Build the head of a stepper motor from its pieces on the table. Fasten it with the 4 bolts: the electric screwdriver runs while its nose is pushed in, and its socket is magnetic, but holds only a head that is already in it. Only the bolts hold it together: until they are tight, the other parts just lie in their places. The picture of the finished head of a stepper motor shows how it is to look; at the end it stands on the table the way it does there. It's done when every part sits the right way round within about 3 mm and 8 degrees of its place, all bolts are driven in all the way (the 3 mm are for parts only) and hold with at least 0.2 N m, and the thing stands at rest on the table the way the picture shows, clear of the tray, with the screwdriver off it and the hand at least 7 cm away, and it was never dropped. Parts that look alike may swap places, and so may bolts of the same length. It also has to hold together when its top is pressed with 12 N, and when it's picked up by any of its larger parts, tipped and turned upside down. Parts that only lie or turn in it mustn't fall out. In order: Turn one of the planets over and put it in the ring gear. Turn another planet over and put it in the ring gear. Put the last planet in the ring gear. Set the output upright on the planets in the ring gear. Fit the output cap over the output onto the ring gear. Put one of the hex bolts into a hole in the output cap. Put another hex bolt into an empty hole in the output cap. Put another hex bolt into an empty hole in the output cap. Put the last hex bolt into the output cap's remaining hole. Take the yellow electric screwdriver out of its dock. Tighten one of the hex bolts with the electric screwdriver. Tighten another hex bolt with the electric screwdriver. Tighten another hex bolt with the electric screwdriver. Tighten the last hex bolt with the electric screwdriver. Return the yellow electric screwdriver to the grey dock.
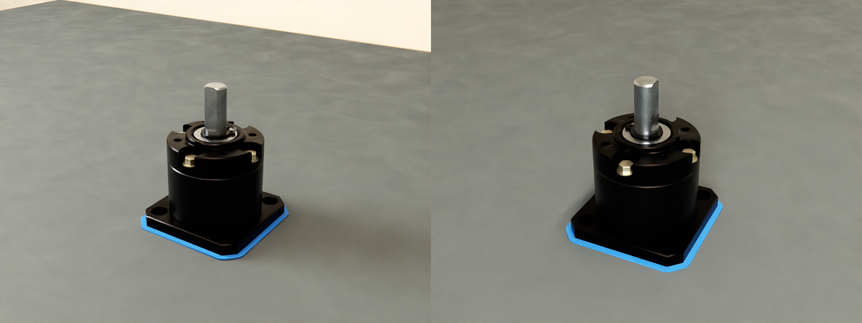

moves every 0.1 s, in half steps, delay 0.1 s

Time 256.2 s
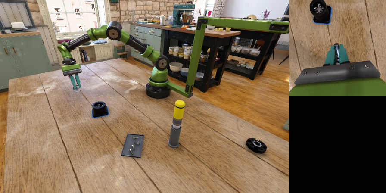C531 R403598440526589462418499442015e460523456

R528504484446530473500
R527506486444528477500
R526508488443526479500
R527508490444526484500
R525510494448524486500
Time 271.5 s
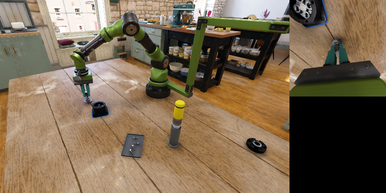C531 R416608436499600500405499468014e484513429

R498476497500496500500
R494468492500490500500
R492466481500478500500
R487470468500462500500
R486474461500450500500
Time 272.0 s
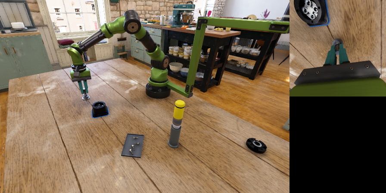C531 R415601434499600499408499460014e485511430

R490478455500442500500
R498482452500436500500
R506484454500434500500
R521482458498436501500
R537482463498436501500
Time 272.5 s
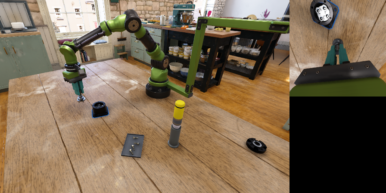C531 R414595420499600500450499414014e485510432

R549484469500434500500
R560484477502434499500
R570486484500438500500
R573488492499442498500
R564494496500450497500
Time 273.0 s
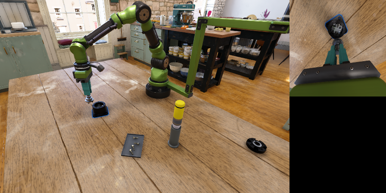C531 R430591413499600499509499400014e495501437

R548502498502464499500
R530506498500478500500
R514508499500490500500
R504508499
hold
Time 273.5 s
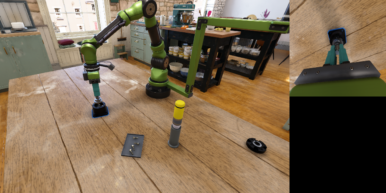C531 R440592413500600499534499406014e501497442

R498500501500500500500
hold
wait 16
R500500500
R500502500
R500506500
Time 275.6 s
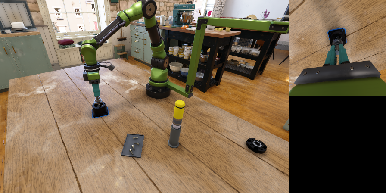C531 R439593413500600499534500406014e501497442

R500508500
R500510500499502498500
R498510501
R498510501500502500500
R498510501
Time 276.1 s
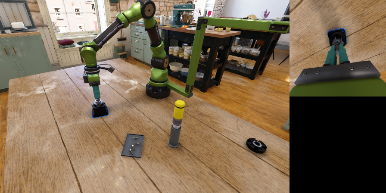C531 R439596413500600499533499405014e500498441

R500510500
R500508500
R500508500
R500508500
R500508500
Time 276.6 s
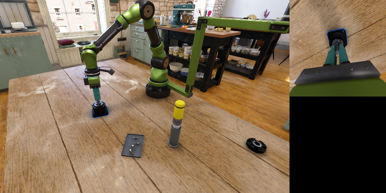C531 R439598413500600499532499405014e499498440

R500512500
R500498500500500500500
hold
R500500500
hold
hold
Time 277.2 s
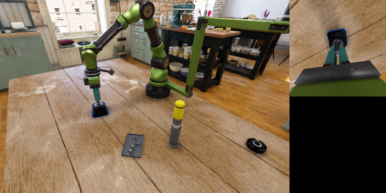C531 R439599413500600499532499405014e498499440

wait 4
R500498500502500499500
R500498500502498499500
R498498501500496500500
R497500500500492500500
R497502500500488500500
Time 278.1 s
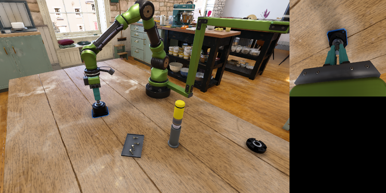C531 R439598413501600499534499406014e498499440

R500506500501492502500
R500508500
R500508500
R498508501
hold
